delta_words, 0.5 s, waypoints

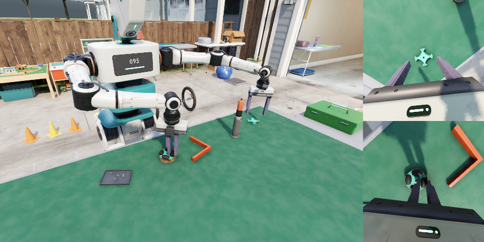R -31 545 691, 1 100 4, 98 0 -18, 20. L 477 514 1059, -1 100 1, -99 -1 12, 92. Base. Camera 583, 1 48 88, 100 -2 0

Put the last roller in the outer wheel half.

R right 1 down 2 away 2 tipnear 2 close 6 L right 0
